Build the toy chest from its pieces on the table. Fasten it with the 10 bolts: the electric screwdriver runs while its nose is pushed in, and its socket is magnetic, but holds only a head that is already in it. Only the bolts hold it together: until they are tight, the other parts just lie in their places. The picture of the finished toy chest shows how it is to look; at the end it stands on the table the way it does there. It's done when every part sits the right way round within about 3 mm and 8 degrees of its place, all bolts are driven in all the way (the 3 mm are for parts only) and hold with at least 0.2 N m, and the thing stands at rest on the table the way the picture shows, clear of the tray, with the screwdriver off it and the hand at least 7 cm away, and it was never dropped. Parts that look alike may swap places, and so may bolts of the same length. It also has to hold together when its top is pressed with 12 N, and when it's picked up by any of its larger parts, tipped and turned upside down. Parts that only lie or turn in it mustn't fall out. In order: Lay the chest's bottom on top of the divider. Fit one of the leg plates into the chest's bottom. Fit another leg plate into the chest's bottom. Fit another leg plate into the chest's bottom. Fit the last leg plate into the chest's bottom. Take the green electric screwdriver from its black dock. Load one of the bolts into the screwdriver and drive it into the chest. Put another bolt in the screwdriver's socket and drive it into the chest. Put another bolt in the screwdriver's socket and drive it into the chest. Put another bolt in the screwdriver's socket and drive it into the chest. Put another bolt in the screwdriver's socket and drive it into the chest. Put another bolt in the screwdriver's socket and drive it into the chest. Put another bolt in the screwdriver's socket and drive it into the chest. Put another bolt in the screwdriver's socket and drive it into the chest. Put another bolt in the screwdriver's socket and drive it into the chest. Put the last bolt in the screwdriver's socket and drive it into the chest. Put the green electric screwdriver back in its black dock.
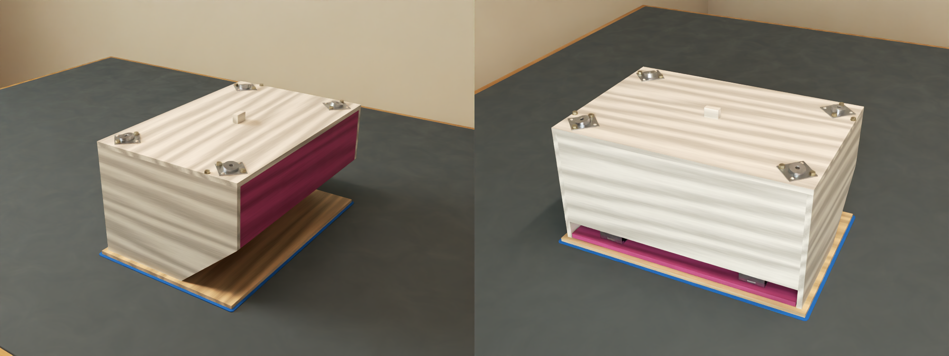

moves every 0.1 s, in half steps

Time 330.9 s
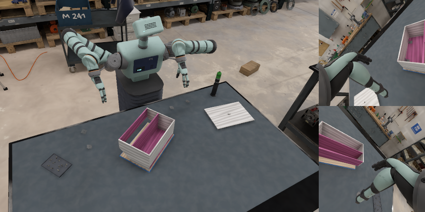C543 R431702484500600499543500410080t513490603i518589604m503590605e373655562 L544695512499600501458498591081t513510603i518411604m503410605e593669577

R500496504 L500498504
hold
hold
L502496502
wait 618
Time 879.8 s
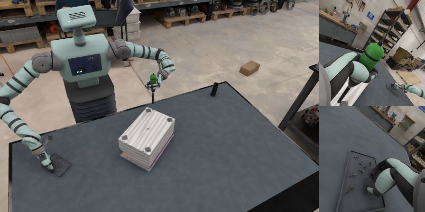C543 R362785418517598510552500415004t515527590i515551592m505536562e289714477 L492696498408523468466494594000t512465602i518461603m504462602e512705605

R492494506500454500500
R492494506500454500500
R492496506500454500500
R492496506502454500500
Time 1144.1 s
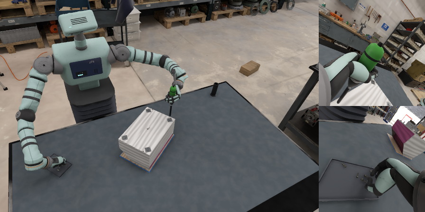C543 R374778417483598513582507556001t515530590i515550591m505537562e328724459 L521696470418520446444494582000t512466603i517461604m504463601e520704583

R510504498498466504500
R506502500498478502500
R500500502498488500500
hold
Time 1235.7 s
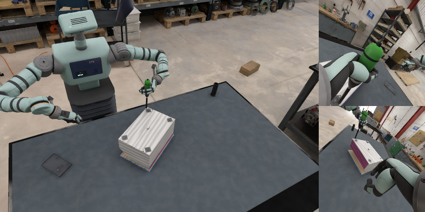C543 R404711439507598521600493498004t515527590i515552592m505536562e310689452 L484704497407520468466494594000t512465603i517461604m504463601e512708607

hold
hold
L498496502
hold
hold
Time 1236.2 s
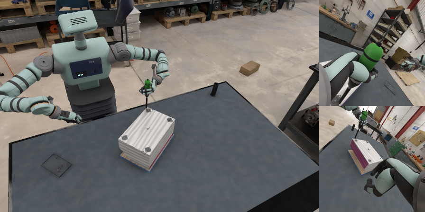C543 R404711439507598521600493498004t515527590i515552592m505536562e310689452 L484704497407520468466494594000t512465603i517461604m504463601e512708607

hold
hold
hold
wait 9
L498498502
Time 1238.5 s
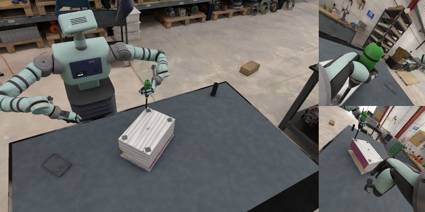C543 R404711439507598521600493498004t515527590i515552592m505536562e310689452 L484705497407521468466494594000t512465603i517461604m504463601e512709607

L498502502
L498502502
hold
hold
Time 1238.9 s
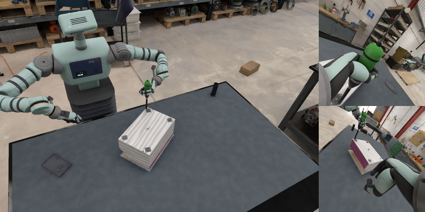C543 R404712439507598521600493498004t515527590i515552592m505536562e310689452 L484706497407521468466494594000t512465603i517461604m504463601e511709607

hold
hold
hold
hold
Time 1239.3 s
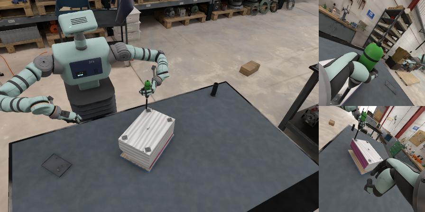C543 R404711439507598521600493498004t515527590i515552592m505536562e310689452 L484706497407520468466494594000t512465603i517461604m504463601e511710607

hold
hold
L498498502
hold
L498498500
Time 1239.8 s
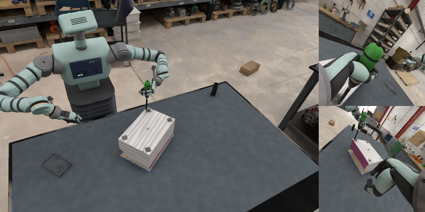C543 R404711439507598521600493498004t515527590i515552592m505536562e310689452 L484707497407520468466494594000t512465603i517461604m504463601e511710607

L498498500
L498498502
L498498502i498520487
L498498502
L498500502
Li498519488
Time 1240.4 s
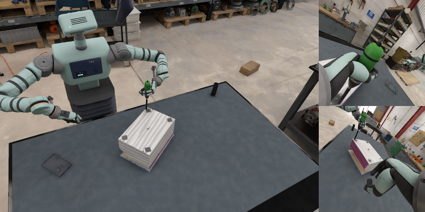C543 R404711439507598521600493498004t515527590i515552592m505536562e310689452 L484707497407520468466494594000t512466603i517462603m504463601e511710607

L498502502
hold
hold
L498502500t507480491
hold
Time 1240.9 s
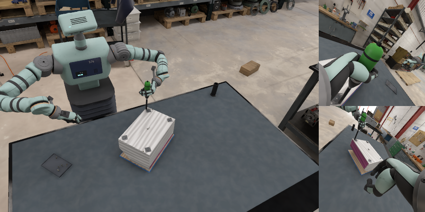C543 R404711439507598521600493498004t515527590i515552592m505536562e310689452 L484707497407521468466494594000t512466603i517462603m504463601e511710607

L500502502
hold
L498502502
hold
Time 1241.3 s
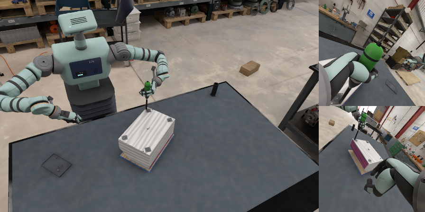C543 R404711439507598521600493498004t515527590i515552592m505536562e310689452 L484708497408521468466494594000t512466603i517462603m504463601e511710607

hold
hold
L500502502
hold
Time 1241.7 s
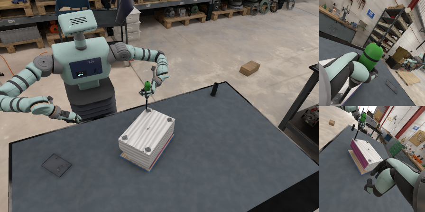C543 R404711439507598521600493498004t515527590i515552592m505536562e310689452 L484708497408521468466494594000t512466603i517462603m504463601e511710607

L498502502
hold
hold
L498504502
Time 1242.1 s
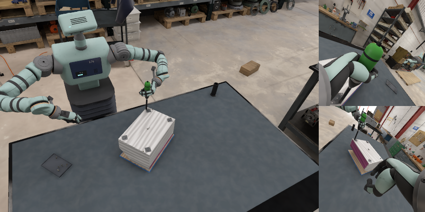C543 R404711439507598521600493498004t515527590i515552592m505536562e310689452 L484708497408521468466494594000t512466603i517462603m504463601e511710607

hold
hold
hold
hold
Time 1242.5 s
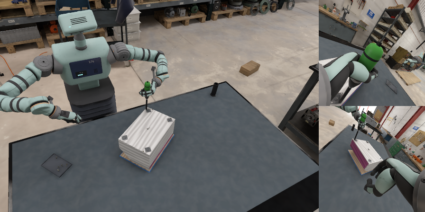C543 R404711439507598521600493498004t515527590i515552592m505536562e310689452 L484708497408521468466494594000t512466603i517462603m504463601e511710607

hold
hold
L498504502
Li498519489
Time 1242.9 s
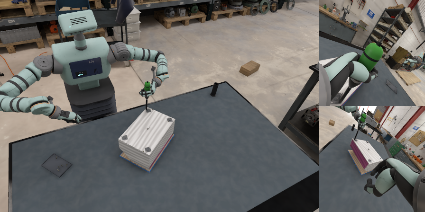C543 R404711439507598521600493498004t515527590i515552592m505536562e310689452 L484708497408521468466494594000t512466603i517462603m504463601e511711607

hold
hold
L500502500t507481492i498520488
hold
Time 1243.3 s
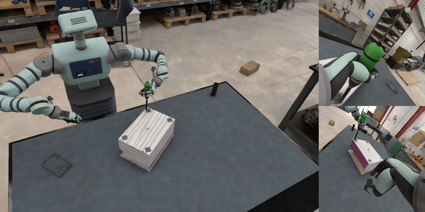C543 R404711439507598521600493498004t515527590i515552592m505536562e310689452 L484709497408521468466494594000t513465602i518460604m504463601e511711607

L500502502
Lt506481492
L498504502
hold
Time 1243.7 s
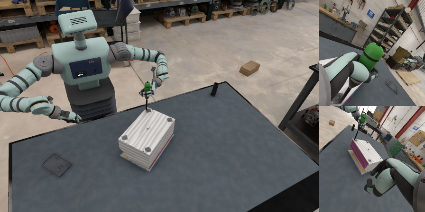C543 R404711439507598521600493498004t515527590i515552592m505536562e310689452 L484709497408521468466494594000t513466603i517460604m504463601e511711607

hold
L500504502
hold
hold
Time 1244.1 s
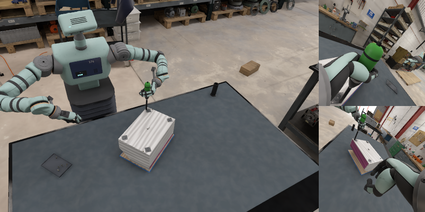C543 R404711439507598521600493498004t515527590i515552592m505536562e310689452 L484709497408521468466494594000t513466603i517460604m504463601e511711607

hold
hold
hold
L498504502
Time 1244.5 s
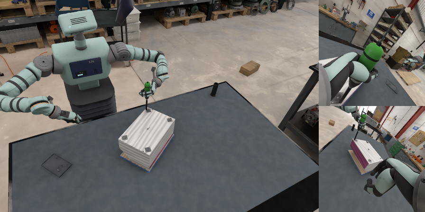C543 R404711439507598521600493498004t515527590i515552592m505536562e310689452 L484709497408521468466494594000t513466603i517460604m504463601e511711607

hold
hold
hold
hold
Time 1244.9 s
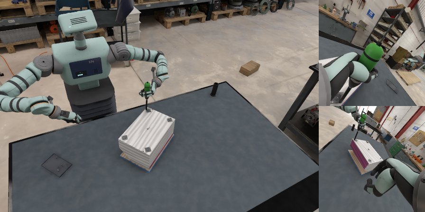C543 R404711439507598521600493498004t515527590i515552592m505536562e310689452 L484709497408521468466494594000t513466603i517460604m504463601e511711607

hold
L500504502
hold
hold
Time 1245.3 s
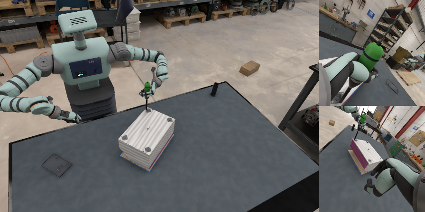C543 R404711439507598521600493498004t515527590i515552592m505536562e310689452 L484709497408521468466494594000t513466603i517460604m504463601e511711607

hold
hold
hold
hold
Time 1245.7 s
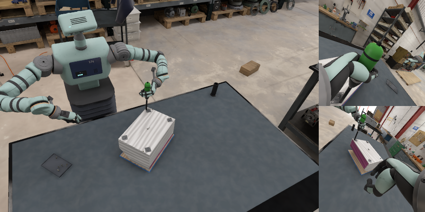C543 R404711439507598521600493498004t515527590i515552592m505536562e310689452 L484709497408521468466494594000t513466603i517460604m504463601e511711607

L500502500
L500500500
L498496502
L498494504
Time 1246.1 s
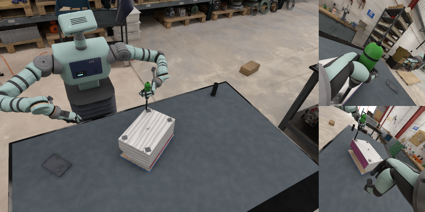C543 R404711439507598521600493498004t515527590i515552592m505536562e310689452 L484709497408521468466494594000t513466603i517460604m504463601e511711606

L498492504
L498490502
L498482502
L498470504
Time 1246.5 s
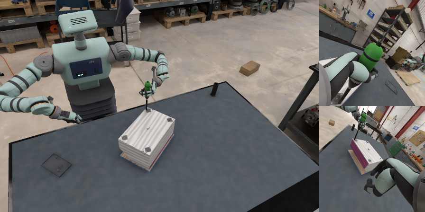C543 R404711439507598521600493498004t515527590i515552592m505536562e310689452 L484707497407520468466494594000t512466603i517461604m504463601e511710607

L496456504
L496444502
L496450500
L496464500
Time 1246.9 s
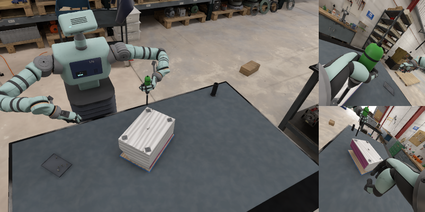C543 R404711439507598521600493498004t515527590i515552592m505536562e310689452 L484697497407520468466494594000t512466603i517461604m504463601e513704606

L498478502
L498490502
hold
hold
hold
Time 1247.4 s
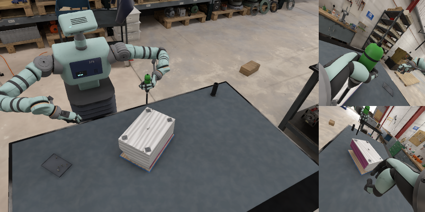C543 R404711439507598521600493498004t515527590i515552592m505536562e310689452 L484695497407520468466494594000t512466603i517461604m504463601e514703606

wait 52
Li498520487
hold
Lt506481492
Li498519488
hold
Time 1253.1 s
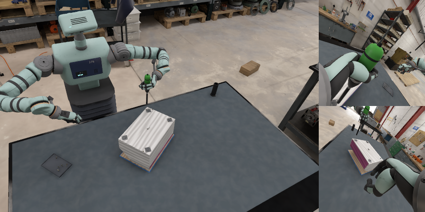C543 R404711439507598521600493498004t515527590i515552592m505536562e310689452 L484695497407520468466494594000t512466603i517462603m504463601e514703606

hold
hold
hold
hold
hold
hold
hold
hold
hold
hold
hold
hold
hold
Lt507480491i498518489
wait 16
R494502500500496500500
R490512496500492500500
R482526488500486502500t500501500
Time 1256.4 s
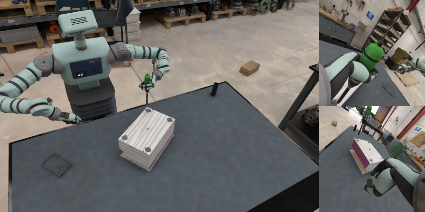C543 R402714439506598521600493502004t515527590i515552592m505536562e310690452 L484695497407520468466494594000t512465603i517461603m504463601e514703606

R474540481500478504500
R465556473498470506500i500499499
R457570465498462506500t500503498i500496498m500500499
R453580461496458508500t500506497i501494497m500500497
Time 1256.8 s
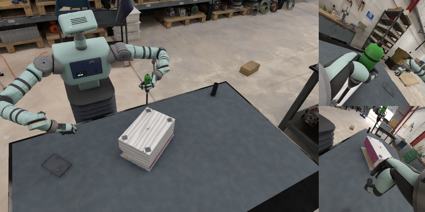C543 R394728432497598521596497527001t515529590i515550590m505536561e312696452 L484695497407520468466494594000t512465603i517461603m504463601e514703606

R453582459496456508500t501508496i501493497
R455584461496458508500t501506498m500500497
R457586463494460508500i500497499m500500497
R461588469494466506500t499495503i499504503m500500502 Lt508480491
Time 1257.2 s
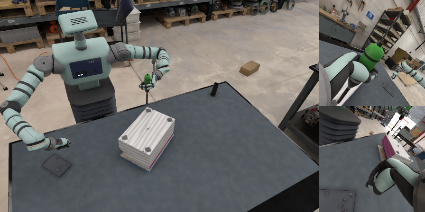C543 R384747423486598516583503556000t515535588i516545588m505536558e320703451 L484695497407520468466494594000t512465603i517461603m504463601e514703606

R467590475494470506500m500500502
R471594477494476506500
R476594479494482504500m500500502
R480586482496484502500
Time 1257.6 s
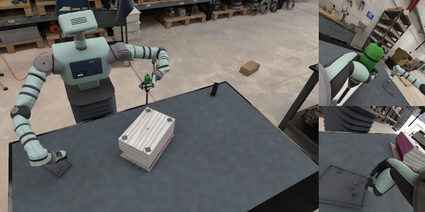C543 R379766418481598512573506568000t514530590i515549591m505536560e329711452 L484695497407520468466494594000t512465603i517461603m504463601e514703606

R482570484496488502500m500500502
R486550490496492502500
R490530496496494502500
R494514498
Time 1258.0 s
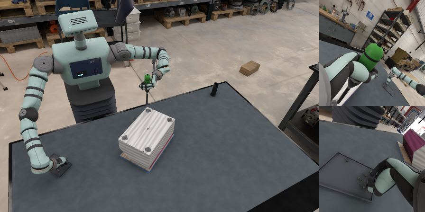C543 R376779416480597509568507573001t514529590i515549591m505536562e337716453 L484695497407520468466494594000t512465603i517461603m504463601e514703606

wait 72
Lt509480490
Li498518489
hold
Lt508480491i498519489
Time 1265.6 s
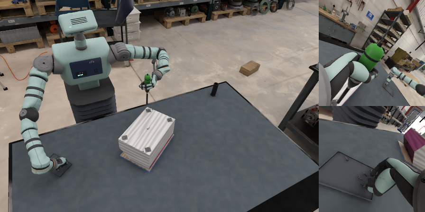C543 R376779416479597508568508573001t514529590i515549591m505536562e338716453 L484695497407520468466494594000t513465602i518461604m504463601e514703606

Lt508481492
hold
Li498520488
hold
hold
Lt508480491
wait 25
R498498504
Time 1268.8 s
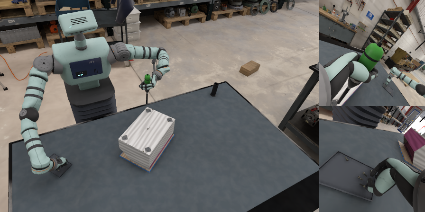C543 R376779416479597508568508573001t514529590i515549591m505536562e338716453 L484695497407520468466494594000t513465603i517460604m504463601e514703606

R498502508502500498500 Lt507481491
R496508512504500496500
R496516520508500492500
R496518522508500492500
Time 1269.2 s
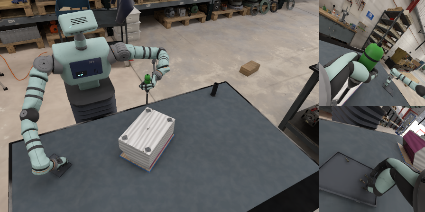C543 R376782419483598513568502573001t514529590i515549591m505536562e337718454 L484695497407520468466494594000t513465602i517460604m504463601e514703606

R496516516506500494500
R498514510
R498508504
R498504502
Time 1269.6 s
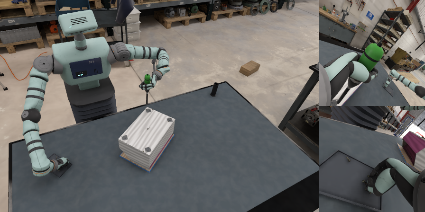C543 R376785420485598514568500573000t514530590i515549591m505536562e338720455 L484695497407520468466494594000t513465602i517460604m504463601e514703606

hold
Rt500500501
Ri500501501
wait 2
Ri500499500
Rt500502499i500497499m500500499 Lt507482492
